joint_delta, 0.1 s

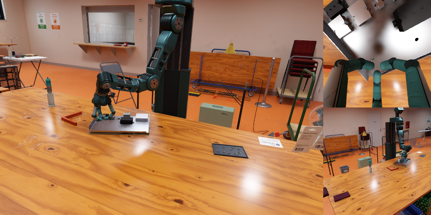R joints 38 19 86 -42 -106 -95, 350 -303 55, 0 0 -100, 71 70 0, 15, tips 0 -16 136, 14 8 136, -13 8 136. Torso joints 686. Base. Camera 1263 180 494, -93 -17 -34, -19 98 5

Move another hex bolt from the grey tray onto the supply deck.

R467471582490471450501t500500500i500500500m500500500 B500500500
